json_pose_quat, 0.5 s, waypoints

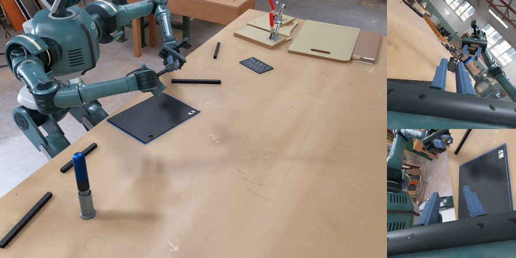R 465 -40 226, -41 78 -48, 79 3 -62, 44. L 432 160 191, 57 -81 10, -69 -42 59, 17. Base. Camera 1249 -1188 991, -39 72 -58, 87 48 2
{"right": {"position": [0.465, -0.040, 0.226], "rotation": [0.504, -0.692, -0.511, -0.077], "gripper": 0.044}, "left": {"position": [0.432, 0.160, 0.191], "rotation": [0.527, 0.663, -0.109, 0.520], "gripper": 0.017}, "base": [0.000, 0.000, 0.000]}

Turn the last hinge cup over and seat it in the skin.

{"right": {"position": [0.468, -0.007, 0.231], "rotation": [0.486, -0.508, -0.687, -0.185]}, "left": {"position": [0.442, 0.089, 0.201], "rotation": [0.685, 0.524, 0.021, 0.505], "gripper": 0.000}}
